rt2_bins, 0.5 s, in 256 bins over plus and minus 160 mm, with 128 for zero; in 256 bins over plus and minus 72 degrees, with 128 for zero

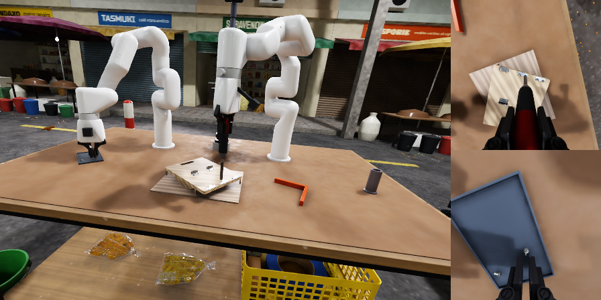R 344 -544 38, 5 2 -100, -40 92 0, 8. L 505 69 246, 1 0 -100, 93 -37 1, 30. Camera 1171 141 391, -94 -9 -32, -12 99 7

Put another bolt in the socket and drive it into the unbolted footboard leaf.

0 127 128 124 128 128 127 229 128 128 126 128 128 128 211
